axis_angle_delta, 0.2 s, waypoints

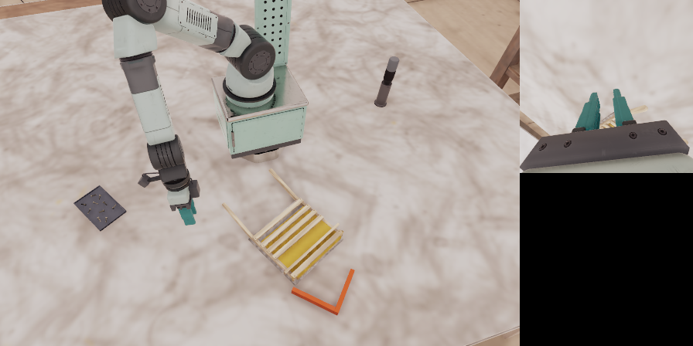R 314 -294 125, 20 7 -98, -96 24 -17, 26. Camera 901 -280 1010, -59 19 -78, 30 95 0

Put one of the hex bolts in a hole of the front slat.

position: -1.1 -3.1 -0.1; rotation: 0.30 -0.18 -0.93 5.9
